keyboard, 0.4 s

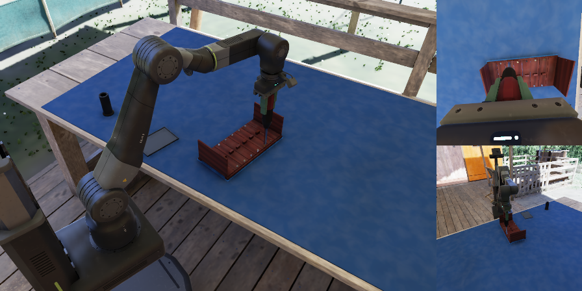R 158 763 1003, 0 100 0, -71 0 -71, 34. Base. Camera 958, -1 68 73, 100 2 0

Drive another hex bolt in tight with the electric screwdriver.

> x34
